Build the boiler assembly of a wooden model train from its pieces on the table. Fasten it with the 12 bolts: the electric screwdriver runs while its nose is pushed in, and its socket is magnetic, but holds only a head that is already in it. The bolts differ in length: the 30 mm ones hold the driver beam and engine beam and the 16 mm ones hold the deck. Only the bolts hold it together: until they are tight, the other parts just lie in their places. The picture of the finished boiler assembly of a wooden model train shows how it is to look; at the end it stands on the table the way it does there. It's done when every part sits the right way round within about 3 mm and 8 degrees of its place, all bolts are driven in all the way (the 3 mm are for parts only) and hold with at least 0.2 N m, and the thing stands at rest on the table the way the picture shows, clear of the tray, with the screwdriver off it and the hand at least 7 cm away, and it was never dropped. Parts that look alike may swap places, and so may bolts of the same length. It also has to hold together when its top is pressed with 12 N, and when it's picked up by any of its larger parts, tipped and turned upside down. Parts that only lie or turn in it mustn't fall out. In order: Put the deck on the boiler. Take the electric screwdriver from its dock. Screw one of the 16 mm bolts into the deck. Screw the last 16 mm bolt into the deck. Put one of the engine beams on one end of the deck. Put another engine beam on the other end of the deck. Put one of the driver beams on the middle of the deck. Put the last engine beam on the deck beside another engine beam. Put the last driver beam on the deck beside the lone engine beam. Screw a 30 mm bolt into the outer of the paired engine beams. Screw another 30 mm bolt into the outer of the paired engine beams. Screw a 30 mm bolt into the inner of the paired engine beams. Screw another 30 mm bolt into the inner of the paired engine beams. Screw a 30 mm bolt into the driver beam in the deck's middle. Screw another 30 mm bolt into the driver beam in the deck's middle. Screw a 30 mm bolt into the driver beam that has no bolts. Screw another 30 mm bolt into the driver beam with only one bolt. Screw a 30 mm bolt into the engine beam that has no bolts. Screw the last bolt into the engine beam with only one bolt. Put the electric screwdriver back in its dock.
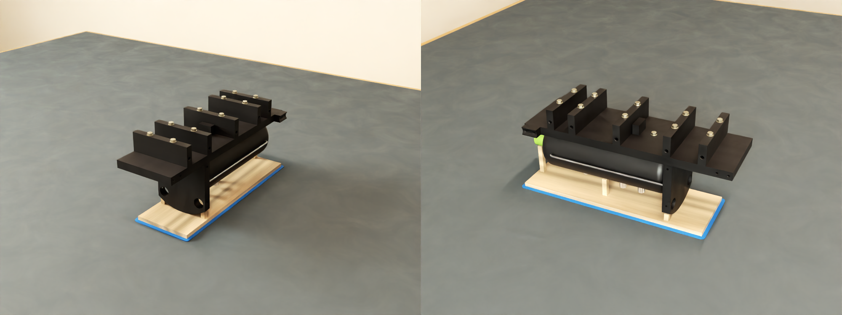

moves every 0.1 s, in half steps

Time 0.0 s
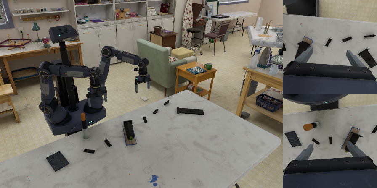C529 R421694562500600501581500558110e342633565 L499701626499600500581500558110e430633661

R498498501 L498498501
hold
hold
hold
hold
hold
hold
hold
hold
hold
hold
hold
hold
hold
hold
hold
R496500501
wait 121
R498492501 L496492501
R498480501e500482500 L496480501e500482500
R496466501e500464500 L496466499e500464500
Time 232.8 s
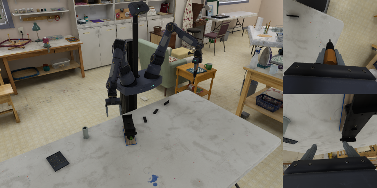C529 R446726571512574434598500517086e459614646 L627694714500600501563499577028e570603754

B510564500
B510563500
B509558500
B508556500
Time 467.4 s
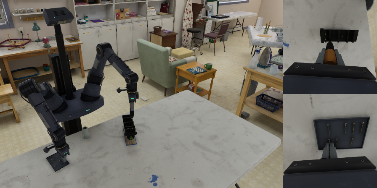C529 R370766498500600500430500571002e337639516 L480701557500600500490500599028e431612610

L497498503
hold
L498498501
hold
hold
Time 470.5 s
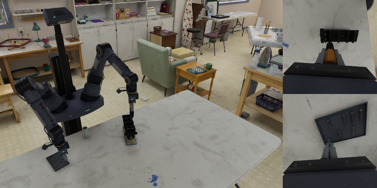C529 R375759495511599503452503588002e332636516 L480702556500600501490499599028e431612609

R546472479513558480500
R552474477516560477500
R557476480519560478500
R560478483523560479500 L499506502
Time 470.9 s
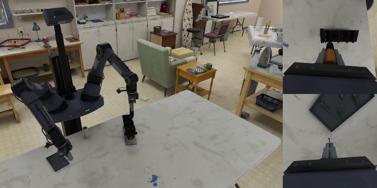C529 R387754490529596507496494600002e328638515 L480702556500600501490499599028e431612609

R560478485525558478500
R562476484527558478500
R563476486529558479500
R562476491532556481500
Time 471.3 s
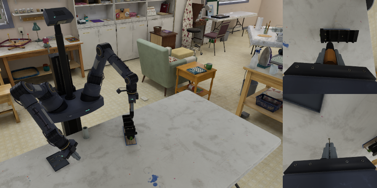C529 R401749487547588510537471588002e327642512 L480702556500600501490499599028e431612609

R561478495534552482500 L501506502
R561480501538552481500
R561480503540550480500 L499506502
R559480508541548482500
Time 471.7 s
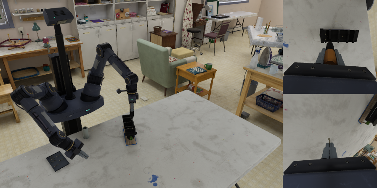C529 R414745487563577513560442556002e327647510 L480702556500600501490499599028e431612609

R556478513543546484500
R555480520546544485500
R554480522548542484500
R551480527549538484500 L499506502
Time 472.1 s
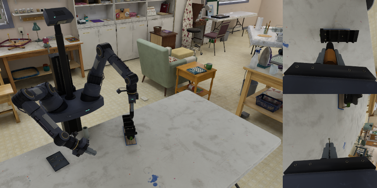C529 R427741491575564516563423510002e328652508 L480702556500600501490499599028e431612609

R549482532551538483500
R547484534554536485500
R546486539556534484500
R544486544556530484500 L501506502
